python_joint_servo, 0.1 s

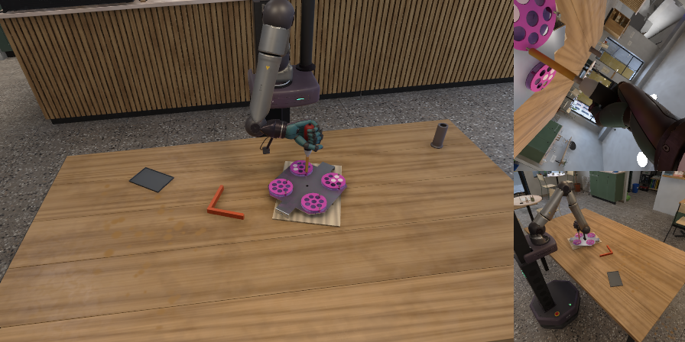R joints 5 49 -15 114 -92 -93 -68, 494 100 187, 75 64 -16, -65 76 -4, 0, tips 36 62 103, 20 35 72, 5 34 71, -9 31 66, -22 31 61. Torso joints 682. Base. Camera 1455 -187 877, -78 5 -62, 10 99 -4
arm.servo_j([0.094, 0.852, -0.260, 1.982, -1.610, -1.621, -1.192])
arm.gripper.move(0.000)
arm.move_thumb(0.036, 0.062, 0.103)
arm.move_index(0.020, 0.035, 0.072)
arm.move_middle(0.005, 0.034, 0.071)
arm.move_ring(-0.009, 0.031, 0.066)
arm.move_little(-0.022, 0.031, 0.061)
torso.move(0.682)
base.move(0.000, 0.000, 0.000)

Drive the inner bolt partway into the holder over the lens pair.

arm.servo_j([0.093, 0.860, -0.256, 1.979, -1.604, -1.620, -1.202])
arm.move_thumb(0.035, 0.064, 0.102)
arm.move_index(0.020, 0.046, 0.056)
arm.move_middle(0.006, 0.044, 0.058)
arm.move_ring(-0.009, 0.041, 0.051)
arm.move_little(-0.021, 0.040, 0.050)
